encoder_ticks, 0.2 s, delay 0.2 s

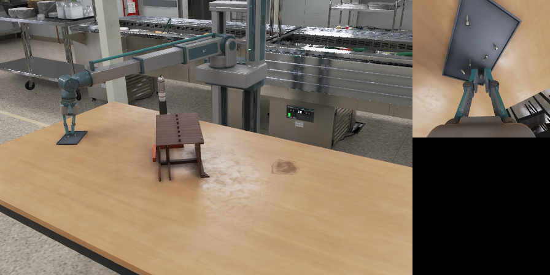R joints 16 88 253 253 -2 -81 108, 1001 -276 24, 10 -7 -99, 82 -55 12, 13. Torso joints 555. Base. Camera 2161 1266 763, -76 -50 -40, -54 84 -3
2227,3048,253,253,2026,1122,3281,13,555,0,0,2048

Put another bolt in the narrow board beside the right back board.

2227,3045,253,253,2027,1123,3281,13,555,0,0,2048
